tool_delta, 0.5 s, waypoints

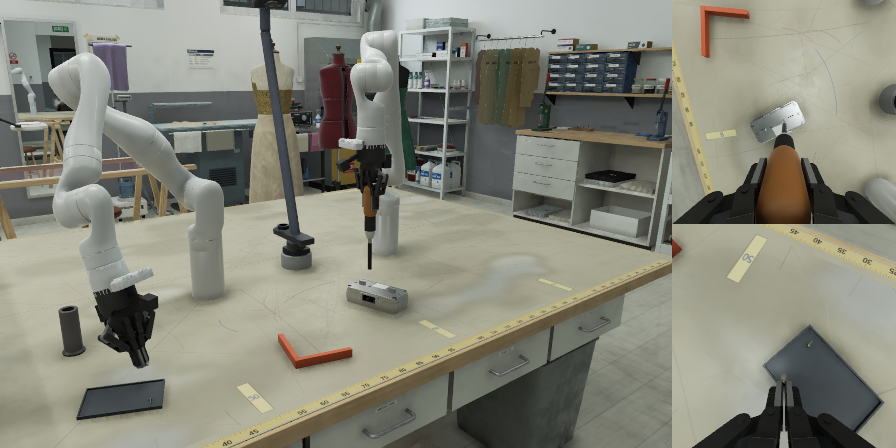R -389 530 951, 31 94 -15, -45 0 -89, 2. L 90 312 1369, 1 100 0, -46 0 89, 36. Camera 599, 0 27 96, 100 0 0

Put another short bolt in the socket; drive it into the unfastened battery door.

R529395513521556470498 L500500499500500500484
